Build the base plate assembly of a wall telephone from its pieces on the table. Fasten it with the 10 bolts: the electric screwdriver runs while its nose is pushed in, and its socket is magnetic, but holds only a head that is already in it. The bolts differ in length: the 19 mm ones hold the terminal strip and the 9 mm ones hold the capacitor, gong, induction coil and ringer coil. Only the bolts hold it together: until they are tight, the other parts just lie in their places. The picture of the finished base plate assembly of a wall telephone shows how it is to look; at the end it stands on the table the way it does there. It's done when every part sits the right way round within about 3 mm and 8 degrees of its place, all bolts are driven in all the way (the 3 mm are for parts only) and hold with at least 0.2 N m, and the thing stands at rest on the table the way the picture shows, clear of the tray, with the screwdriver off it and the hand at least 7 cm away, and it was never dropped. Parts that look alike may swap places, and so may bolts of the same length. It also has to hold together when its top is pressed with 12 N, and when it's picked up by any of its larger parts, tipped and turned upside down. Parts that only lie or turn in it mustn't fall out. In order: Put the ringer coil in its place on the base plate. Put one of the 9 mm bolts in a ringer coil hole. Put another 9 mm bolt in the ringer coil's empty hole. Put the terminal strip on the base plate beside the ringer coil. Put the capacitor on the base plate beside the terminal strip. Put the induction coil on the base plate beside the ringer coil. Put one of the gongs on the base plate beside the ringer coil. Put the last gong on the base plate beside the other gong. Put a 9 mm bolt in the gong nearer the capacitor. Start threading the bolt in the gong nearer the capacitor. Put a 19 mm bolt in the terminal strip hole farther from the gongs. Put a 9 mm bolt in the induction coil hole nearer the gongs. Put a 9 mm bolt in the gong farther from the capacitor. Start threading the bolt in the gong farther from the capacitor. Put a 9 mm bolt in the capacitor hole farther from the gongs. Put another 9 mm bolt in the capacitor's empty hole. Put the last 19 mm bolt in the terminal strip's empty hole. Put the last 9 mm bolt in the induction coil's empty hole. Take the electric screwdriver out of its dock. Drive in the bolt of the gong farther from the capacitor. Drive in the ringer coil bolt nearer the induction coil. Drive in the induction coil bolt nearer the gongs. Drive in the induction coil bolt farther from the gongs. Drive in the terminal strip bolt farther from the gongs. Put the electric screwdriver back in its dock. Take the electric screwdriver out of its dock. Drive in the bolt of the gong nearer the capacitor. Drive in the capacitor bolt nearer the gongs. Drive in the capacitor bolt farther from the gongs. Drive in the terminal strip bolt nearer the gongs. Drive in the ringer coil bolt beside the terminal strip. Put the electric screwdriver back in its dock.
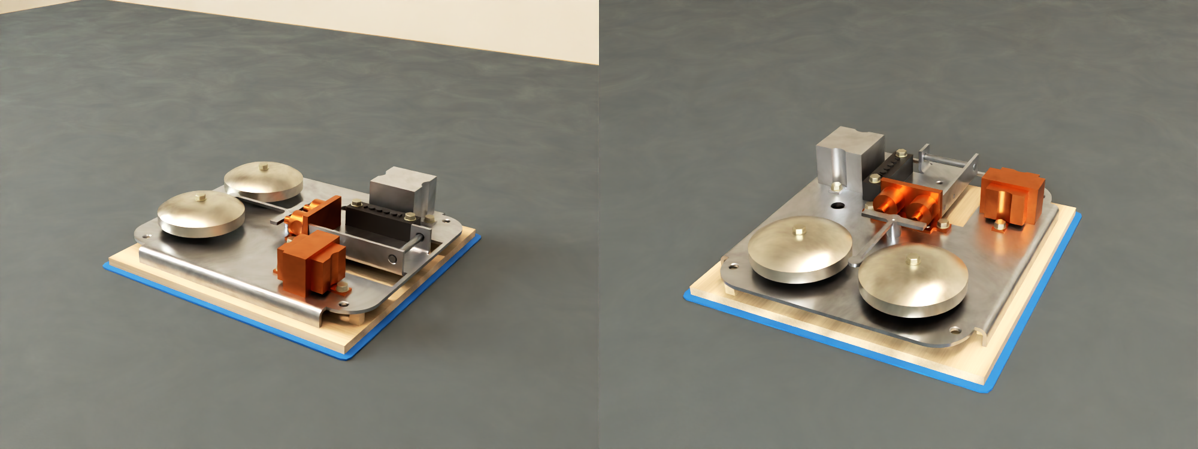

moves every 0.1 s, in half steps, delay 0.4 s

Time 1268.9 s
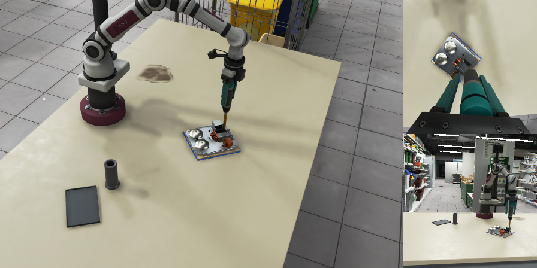C540 R540729568496600503554500584046

hold
hold
hold
hold
hold
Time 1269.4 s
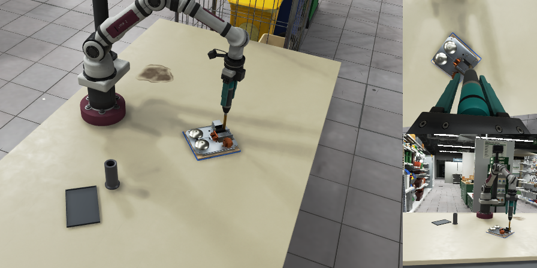C540 R540729568496600503554500584046

hold
hold
hold
hold
hold
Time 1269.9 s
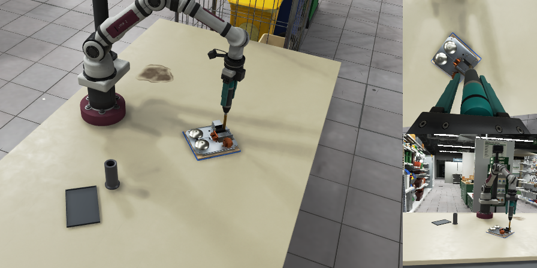C540 R540729568496600503554500584046

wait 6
R501500502499500498496
R502498504493500494500
R500496504490500493500
R499496503494500496500
R501498502
hold
hold
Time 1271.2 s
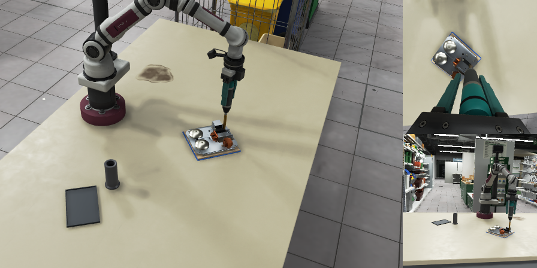C540 R540729569498600501554501584042

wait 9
R500500500500500500497
R500500500500500500509
R500500500500500500497
hold
hold
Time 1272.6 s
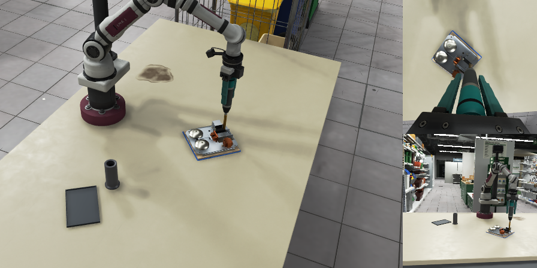C540 R540728569499600498554502584042

hold
R500500500500500500497
R500500500500500500496
hold
R500500500500500500497
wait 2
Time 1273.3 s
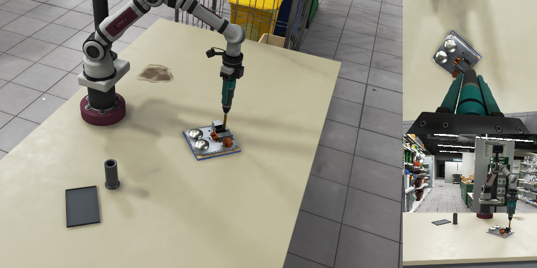C540 R540728569499600498554502584034

hold
hold
hold
hold
hold
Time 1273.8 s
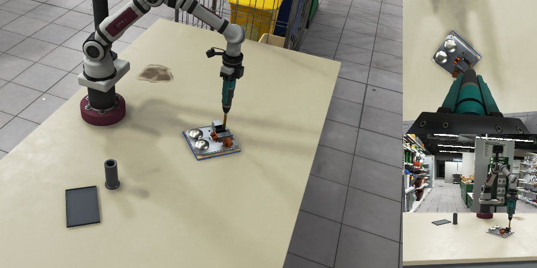C540 R540728569499600498554502584033

hold
hold
hold
hold
hold
